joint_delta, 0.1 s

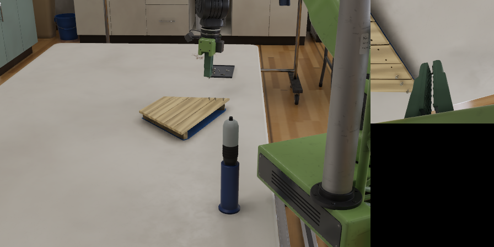R joints -5 44 109 9 28 125, 816 78 837, -1 7 -100, 79 -61 -5, 6. Torso joints 619. Base. Camera -717 714 1381, 86 -31 -39, -35 -94 -2

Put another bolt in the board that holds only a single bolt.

R463499508379542660494 B500500500
